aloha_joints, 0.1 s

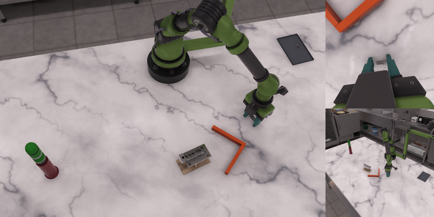R joints -14 36 31 112 -41 47 117, 302 250 15, 0 -1 -100, -92 -40 1, 39. Camera 816 -187 1096, -49 10 -86, 20 98 0
[-0.248, 0.624, 0.549, 1.949, -0.711, 0.823, 2.040, 0.41]

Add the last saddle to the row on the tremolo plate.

[-0.252, 0.631, 0.543, 1.949, -0.713, 0.815, 2.046, 0.00]
